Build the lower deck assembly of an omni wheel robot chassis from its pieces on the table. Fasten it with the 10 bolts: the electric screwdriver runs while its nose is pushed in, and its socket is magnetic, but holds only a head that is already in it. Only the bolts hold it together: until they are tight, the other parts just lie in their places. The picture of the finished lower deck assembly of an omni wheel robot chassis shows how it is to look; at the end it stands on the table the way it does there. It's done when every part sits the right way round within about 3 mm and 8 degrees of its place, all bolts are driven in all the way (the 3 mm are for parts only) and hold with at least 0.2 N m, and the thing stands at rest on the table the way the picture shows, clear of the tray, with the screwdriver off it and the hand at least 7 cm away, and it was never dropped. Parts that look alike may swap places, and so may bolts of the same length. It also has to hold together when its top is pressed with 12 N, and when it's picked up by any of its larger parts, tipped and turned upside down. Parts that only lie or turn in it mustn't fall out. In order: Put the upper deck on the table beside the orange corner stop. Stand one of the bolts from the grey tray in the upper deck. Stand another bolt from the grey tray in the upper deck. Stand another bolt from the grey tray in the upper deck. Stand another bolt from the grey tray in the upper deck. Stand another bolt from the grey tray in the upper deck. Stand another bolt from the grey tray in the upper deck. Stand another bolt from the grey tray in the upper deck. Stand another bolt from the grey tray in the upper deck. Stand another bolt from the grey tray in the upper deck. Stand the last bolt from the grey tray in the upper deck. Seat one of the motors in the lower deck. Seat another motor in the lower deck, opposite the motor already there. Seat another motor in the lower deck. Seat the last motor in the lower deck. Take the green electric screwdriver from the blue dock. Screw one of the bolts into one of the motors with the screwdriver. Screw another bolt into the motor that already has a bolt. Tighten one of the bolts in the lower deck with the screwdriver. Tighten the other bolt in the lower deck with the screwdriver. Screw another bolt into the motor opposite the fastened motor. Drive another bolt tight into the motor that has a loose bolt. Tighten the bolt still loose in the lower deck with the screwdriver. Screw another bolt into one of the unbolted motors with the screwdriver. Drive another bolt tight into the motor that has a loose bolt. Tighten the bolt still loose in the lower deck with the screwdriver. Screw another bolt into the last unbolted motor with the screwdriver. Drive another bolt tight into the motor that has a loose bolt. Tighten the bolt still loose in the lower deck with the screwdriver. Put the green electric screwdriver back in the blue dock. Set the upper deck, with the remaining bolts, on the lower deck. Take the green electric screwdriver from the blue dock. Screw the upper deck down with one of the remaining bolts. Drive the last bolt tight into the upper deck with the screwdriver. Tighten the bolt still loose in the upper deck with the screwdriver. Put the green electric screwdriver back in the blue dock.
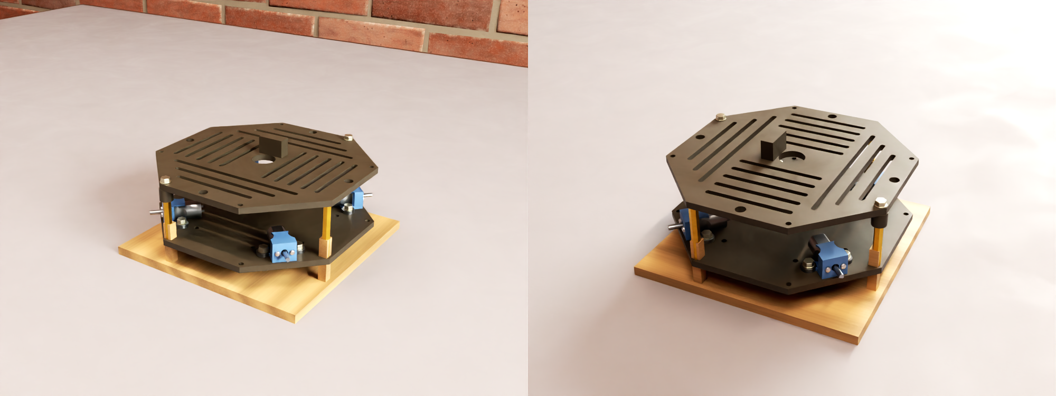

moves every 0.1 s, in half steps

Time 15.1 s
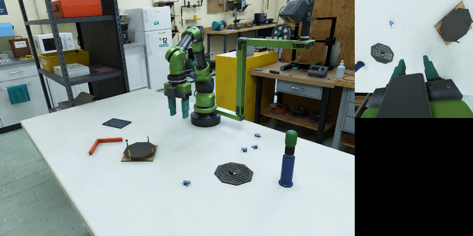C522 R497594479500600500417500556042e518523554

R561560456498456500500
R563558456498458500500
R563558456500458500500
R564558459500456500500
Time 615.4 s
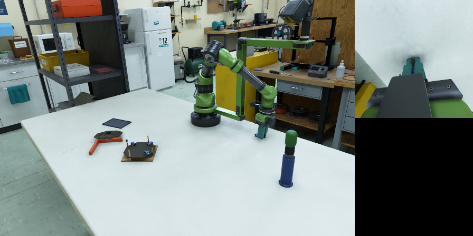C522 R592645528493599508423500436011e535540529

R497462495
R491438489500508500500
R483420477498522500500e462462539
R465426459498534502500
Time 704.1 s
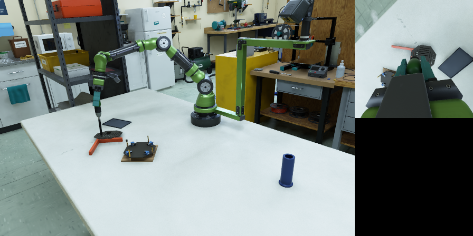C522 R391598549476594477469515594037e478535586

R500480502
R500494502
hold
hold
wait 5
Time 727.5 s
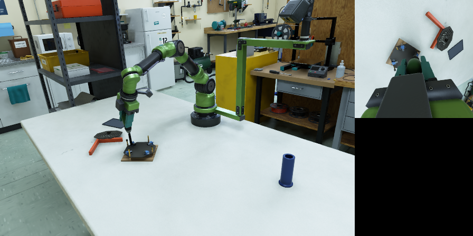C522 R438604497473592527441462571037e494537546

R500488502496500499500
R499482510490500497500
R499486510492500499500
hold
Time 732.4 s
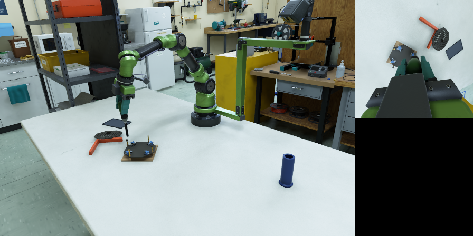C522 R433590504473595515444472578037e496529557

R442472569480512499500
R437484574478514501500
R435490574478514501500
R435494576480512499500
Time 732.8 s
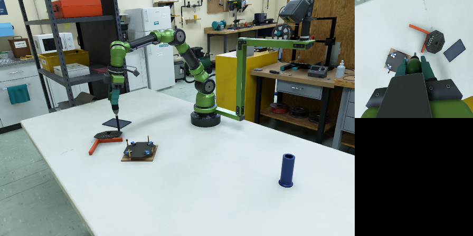C522 R420586520474597502453486587037e495525568

R435494576480512499500
R435496574478514499500
R433498573478514499500
R433504575480512497500
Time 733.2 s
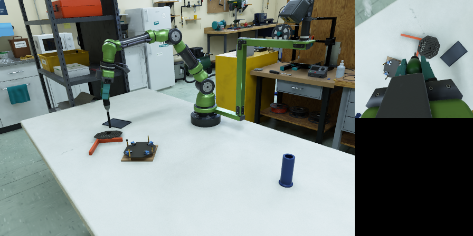C522 R406585536475596489461501592037e491526576

R437512572480510497500
R451526558482510497500
R466536542486510498500
R481542522492506499500
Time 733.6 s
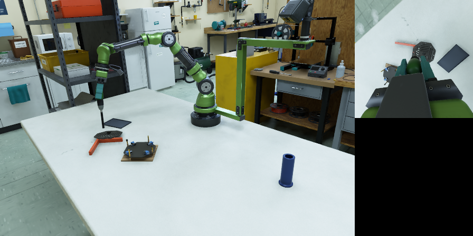C522 R395591549475594478468514594037e484530583

R493538507
R500522500
hold
hold
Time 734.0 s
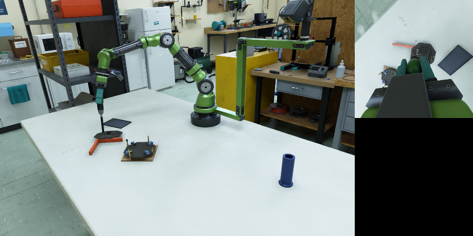C522 R395596550475594477469515594037e483530584

hold
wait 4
R500498500498500500500
hold
hold
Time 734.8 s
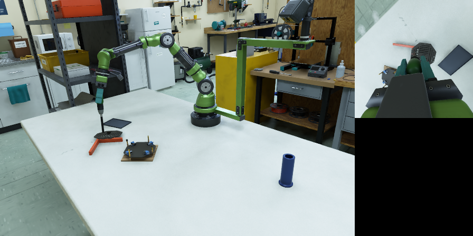C522 R395596550475594476469516594037e483530584

hold
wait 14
R500504498
R501520496
R503528496502500500500
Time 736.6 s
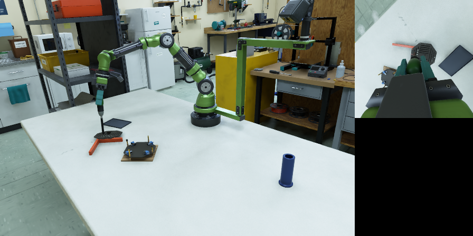C522 R395599549475594476469515594037e482531584

R502520498
R500506498
hold
hold
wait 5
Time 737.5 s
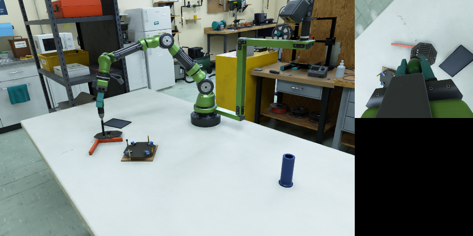C522 R395601549475594477469515594037e482531583

R502500500
R500506500
R500512498
R500514498
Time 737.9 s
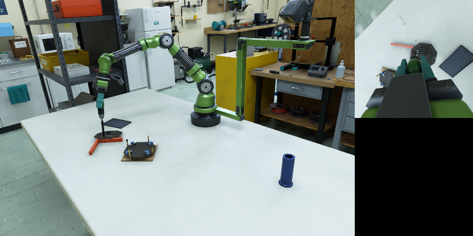C522 R395601549475594477469515594037e482531583

hold
hold
hold
hold
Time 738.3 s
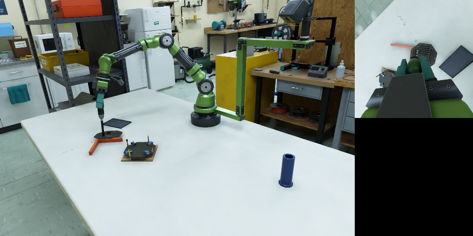C522 R394602549474594477469514594037e482531583

hold
R502510498
hold
hold
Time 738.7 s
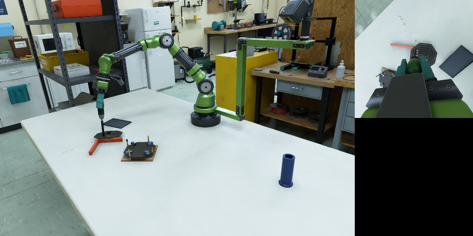C522 R395602549474594477469514594037e482531583

hold
R502500498
R502480502
R501468504
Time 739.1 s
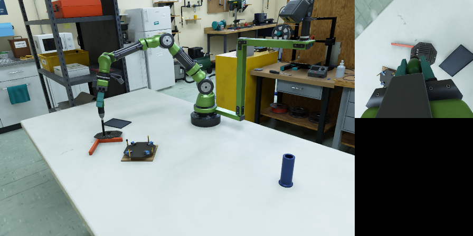C522 R395600549475594477469515594037e482531583

R499470506
R500486502
hold
R500498500
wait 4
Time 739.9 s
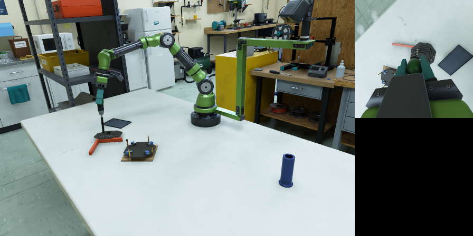C522 R395597549475594477469515594037e483530584

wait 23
R500506498
R500516498
R501522496
R498516498
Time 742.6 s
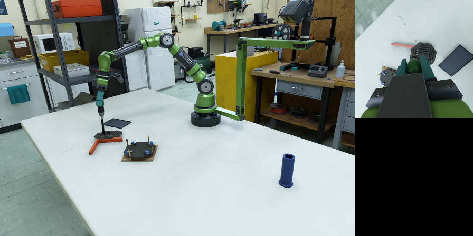C522 R395600549475594477469515594037e482531583

hold
hold
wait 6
R500500500
R500508498
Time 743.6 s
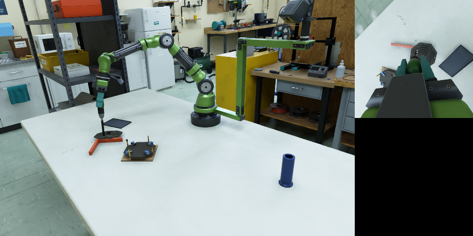C522 R395601549475594477469515594037e482531583

R500514498
R502514498
R502512498
hold
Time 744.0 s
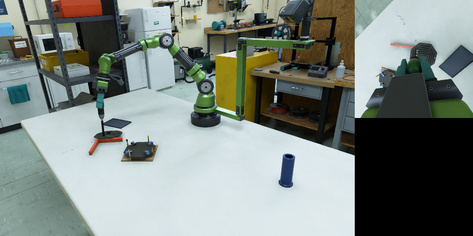C522 R395602549475594477469514594037e482531583

hold
hold
hold
hold
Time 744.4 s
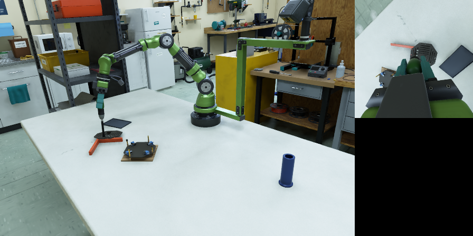C522 R395602549475594477469515594037e482531583

hold
hold
R500506498
R500494500
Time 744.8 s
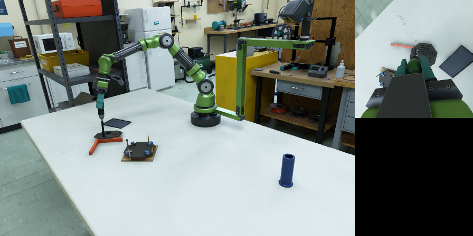C522 R395602549474594477469515594037e482531583

R501474504
R501464506
R499472504
hold
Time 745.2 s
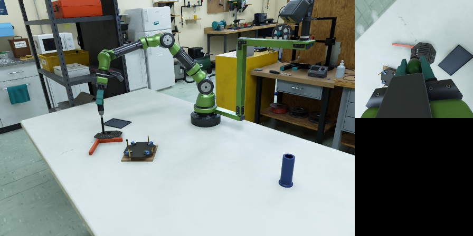C522 R395597549475594477469515594037e483530583

hold
hold
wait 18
R506496497
R524494487502496500500
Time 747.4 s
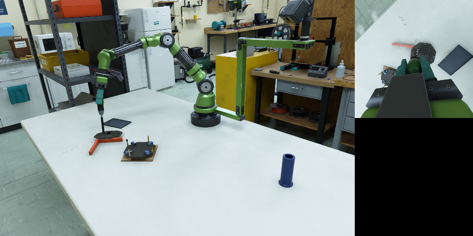C522 R395597549475594477469515594037e483530583

R546490474502492502500
R564488459504488503500
R574486450506484503500
R578486450506482503500
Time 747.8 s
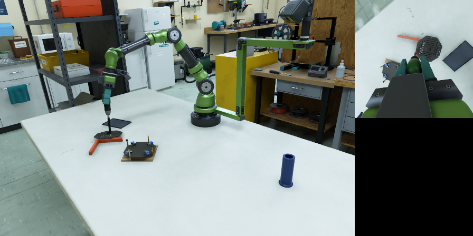C522 R405595542475594478463512592037e493524582

R579484453506482503500
R582484451506482503500
R582484447508482503500
R582484449507482505500
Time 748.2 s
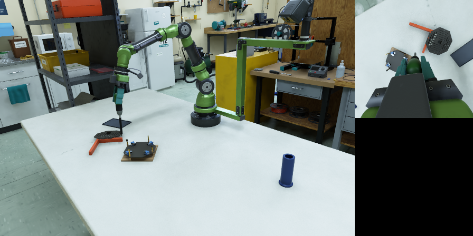C522 R425592530475595479449505586037e504519580

R578488450505484505500
R569494457504486503500
R555502467502490500500
R535514481502494500500
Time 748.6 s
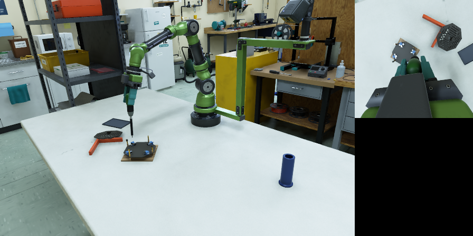C522 R438590521475595480441501581037e513517579

R516520490
R505512497
hold
hold
hold
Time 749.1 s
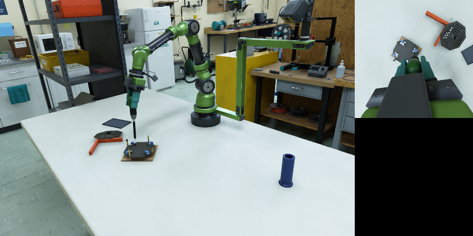C522 R442593519475595480439501580037e513517579

hold
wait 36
R500506500
R500518500
R502524500
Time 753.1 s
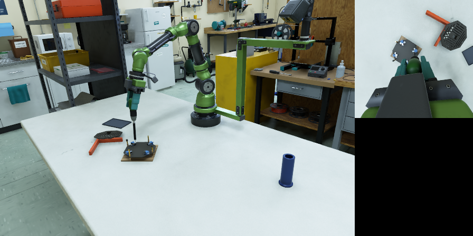C522 R441596520475595480439501580037e512517579

R500516500
hold
hold
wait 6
R502500500
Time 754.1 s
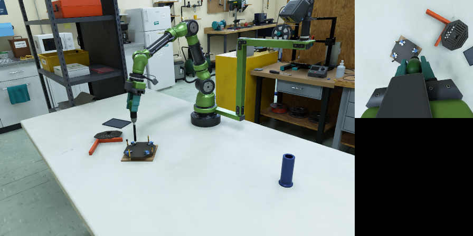C522 R441597519475595480439501580037e512517578

R500502500
R500504500
R500504500
hold
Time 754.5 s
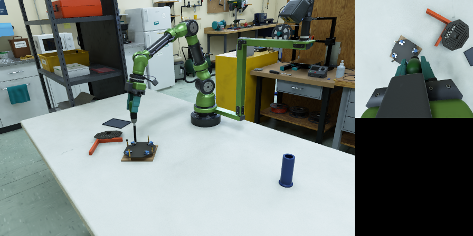C522 R441599519475595480439501580037e511517578

hold
hold
hold
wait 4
R500500500
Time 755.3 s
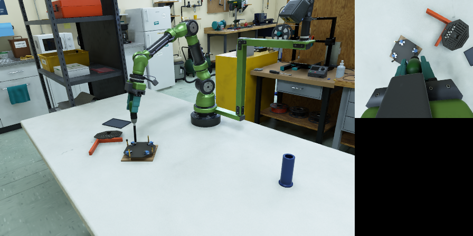C522 R441598519475595480439501580037e511517578

R500504500
R502508500
hold
hold
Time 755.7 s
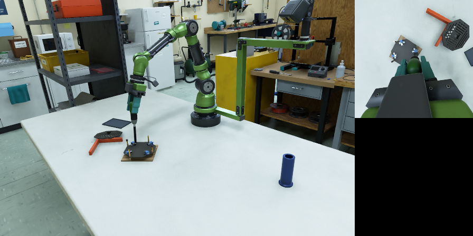C522 R442600519474595480439500580037e511517578

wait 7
R500502500
R500506500
R500510500
R500512500
hold
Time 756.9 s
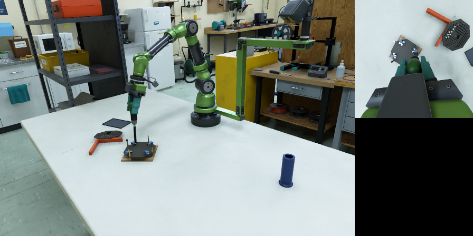C522 R441600519475595480439500580037e511517578

hold
hold
hold
hold
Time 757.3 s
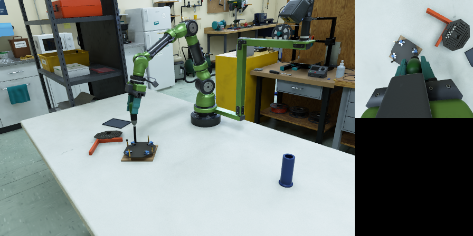C522 R441600519475595480439500580037e511517578

hold
hold
hold
hold
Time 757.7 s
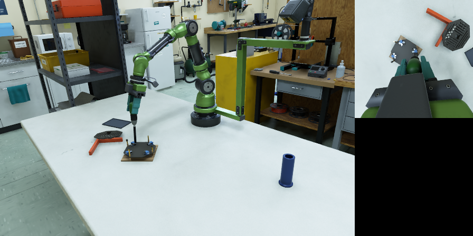C522 R441600519474595480439500580037e511517578

hold
hold
hold
hold
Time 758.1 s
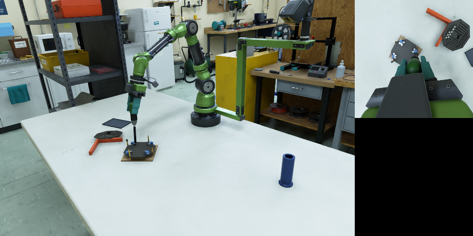C522 R441600519474595480439500580037e511517578

hold
hold
hold
hold
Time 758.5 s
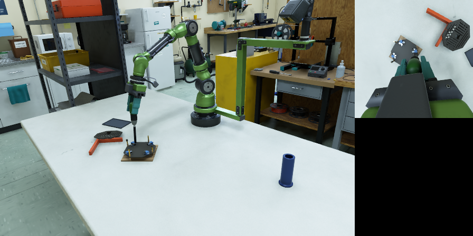C522 R441600519474595480439500580037e511517578

hold
hold
hold
hold
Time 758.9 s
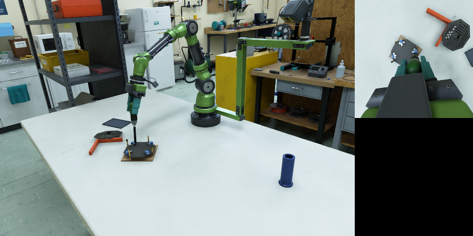C522 R441600519474595480439500580037e511517578

hold
hold
hold
hold
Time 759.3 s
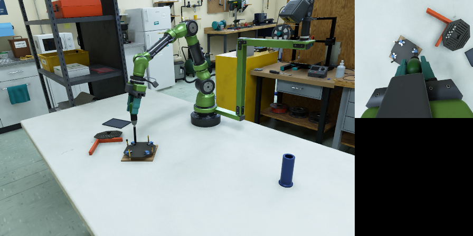C522 R441600519474595480439500580037e511517578

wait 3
R500504500
R500502500
R502500500
hold
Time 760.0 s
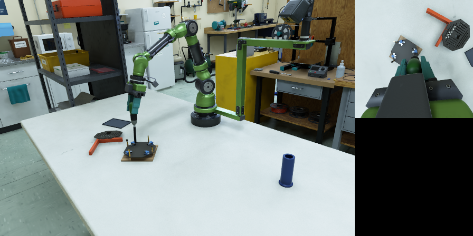C522 R441600519475595480439500580037e511517578

hold
hold
R500502502
hold
hold
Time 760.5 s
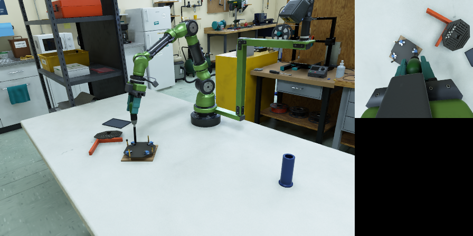C522 R441600520475595480439501580037e511517578

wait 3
R497502495505500495500
R486504486512500488500
R477504479517500482500
R473504474519500480500
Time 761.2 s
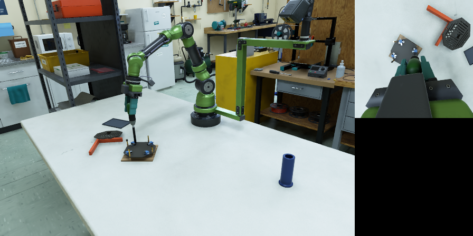C522 R439600517482598487440500580037e504520574

R477502479514500484500
R488502488507500491500
R500500500498500502500
R518498515488500514500
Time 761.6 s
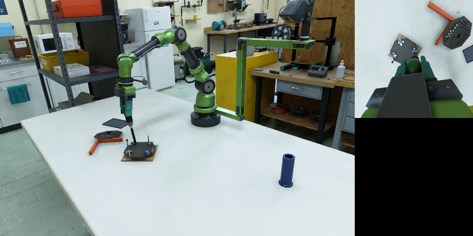C522 R436600515489599493439499580037e497524570

R527498520483500522500
R529500512491500521500
R529502498503500521500
R534502491509500523500
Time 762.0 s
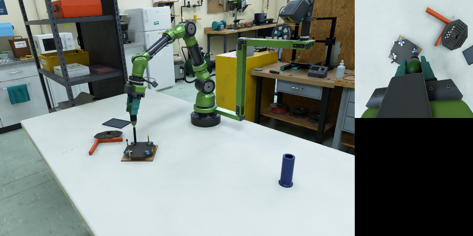C522 R442600517473595487440494580037e510518575

R540504491510500528500
R544506492510500530500
R544510492510500530500
R540512491510500528500
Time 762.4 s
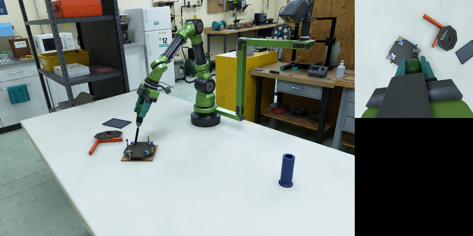C522 R451601514451587493443475578037e518516576

R534512491507500523500
R521504495504500515500
R506496497502500502500
R494486501499500494500
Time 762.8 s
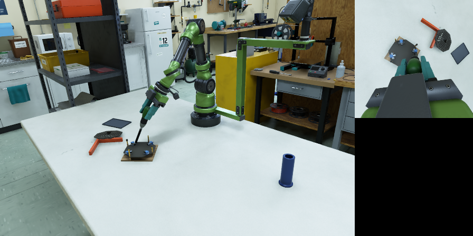C522 R456603513441580496447465577037e520516575

R488482502497500492500
R492488501
R498494500
hold
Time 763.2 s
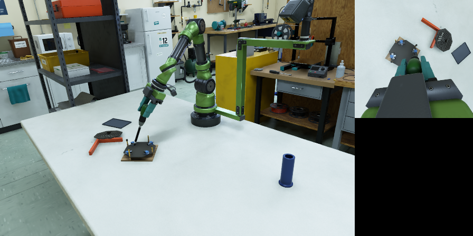C522 R454600513445583495445468578037e520516576

hold
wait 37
R496496501500500498500
R486484502499502490500
R473474502497502481500
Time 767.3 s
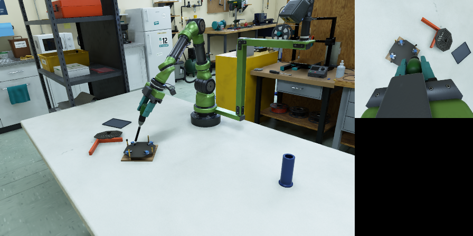C522 R453599514447585495445470578037e520516576

R460468496495500475500
R450470493496500473500
R447476492496500473500
R448486495496500473500
